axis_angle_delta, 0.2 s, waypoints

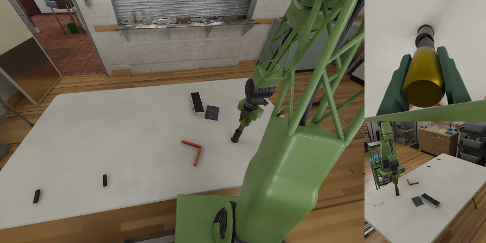R 539 -131 170, 7 -9 -99, -82 -58 -1, 34. Base. Head 2 48. Camera 19 197 747, 67 2 -74, 3 -100 0

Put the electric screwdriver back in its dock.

gripper: 5.6
base: 0.0 0.0 0.0
